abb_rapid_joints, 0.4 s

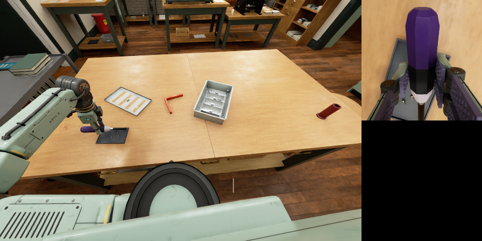R joints -91 97 91 104 -87 -92 66, 606 354 827, -4 18 -98, 98 19 -1, 30. Torso joints 619. Base. Head -8 54. Camera 228 -10 1339, 58 -8 -81, -14 -99 0
MoveAbsJ [-90.6,96.7,90.7,104.0,-86.9,-92.3,66.0], vmax, fine, tool0;
g_MoveTo 30.1;
Set_torso [618.7];
Set_base [0.0,0.0,0.0];
Set_head [-7.9,53.9];

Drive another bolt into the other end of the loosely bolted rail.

MoveAbsJ [-89.9,96.5,90.6,103.7,-86.8,-92.0,67.0], vmax, fine, tool0;
g_MoveTo 0.0;
